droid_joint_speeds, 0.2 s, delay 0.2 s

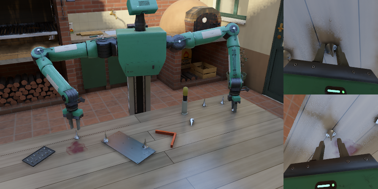R joints 76 84 -107 118 -107 64 66, 402 -454 841, 0 0 -100, 46 89 0, 36. L joints 27 103 -84 109 73 -34 100, 246 646 777, 1 9 -100, 99 -15 0, 32. Torso joints 675. Base. Camera 1727 -216 1637, -90 12 -42, 14 99 -2

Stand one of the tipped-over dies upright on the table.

[-0.05, -0.04, -0.02, -0.04, -0.04, -0.06, 0.03, 0.67, 0.00, 0.00, 0.00, 0.00, 0.00, 0.00, 0.00, 1.00, 0.000, 0.000, 0.000, 0.00]
